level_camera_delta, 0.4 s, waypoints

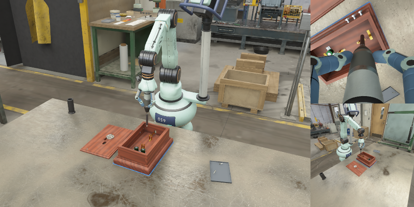R -29 666 1303, -1 100 2, 99 1 11, 29, tips 0 -24 144, 21 13 145, -17 8 143. Base. Camera 907, 1 45 89, 100 -2 0

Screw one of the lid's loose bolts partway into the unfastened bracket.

R530530475500465500485t500516493i477485486m518492490
